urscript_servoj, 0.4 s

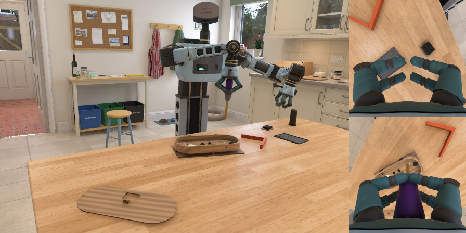R joints 90 23 -80 89 87 -102 10, 490 -66 1013, 2 -4 -100, 57 82 -2, 0, tips 19 -7 108, 19 9 107, -19 16 108, -19 -14 108. L joints 33 61 -30 103 85 -102 9, 423 310 912, -14 -25 -96, -93 36 5, 8, tips 19 12 109, 19 -12 109, -19 -12 109, -19 12 109. Torso joints 691. Base. Camera 1630 -737 1228, -91 32 -25, 33 94 2
servoj([1.5642, 0.4038, -1.3930, 1.5489, 1.5228, -1.7773, 0.1746]) # right
rq_move(255) # right
set_thumb([0.019, -0.007, 0.108]) # right
set_index([0.019, 0.009, 0.107]) # right
set_middle([-0.019, 0.016, 0.108]) # right
set_ring([-0.019, -0.014, 0.108]) # right
servoj([0.5834, 1.0714, -0.5156, 1.7968, 1.4816, -1.7848, 0.1527]) # left
rq_move(237) # left
set_thumb([0.019, 0.012, 0.109]) # left
set_index([0.019, -0.012, 0.109]) # left
set_middle([-0.019, -0.012, 0.109]) # left
set_ring([-0.019, 0.012, 0.109]) # left
set_torso([0.691])
set_base([0.000, 0.000, 0.0000])

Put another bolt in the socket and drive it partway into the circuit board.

servoj([1.5655, 0.4039, -1.3919, 1.5500, 1.5240, -1.7790, 0.1757]) # right
set_thumb([0.019, 0.002, 0.099]) # right
set_index([0.019, -0.005, 0.095]) # right
set_middle([-0.019, -0.001, 0.095]) # right
set_ring([-0.019, 0.001, 0.096]) # right
servoj([0.6631, 0.9532, -0.6182, 1.5700, 1.1654, -1.7086, 0.4643]) # left
set_base([0.000, 0.000, -0.0004])
